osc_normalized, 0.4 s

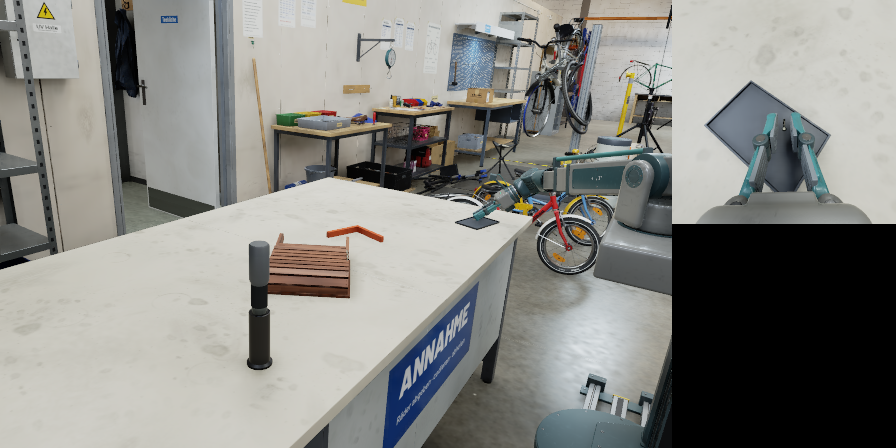R 592 -328 25, 71 30 -64, 40 -92 1, 15. Base. Camera 84 1434 540, 51 -80 -31, -83 -55 4

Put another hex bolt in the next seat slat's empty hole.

[0.002, -0.001, -0.009, 0.000, 0.000, 0.000, 0.87, 0.000, 0.000, 0.000]
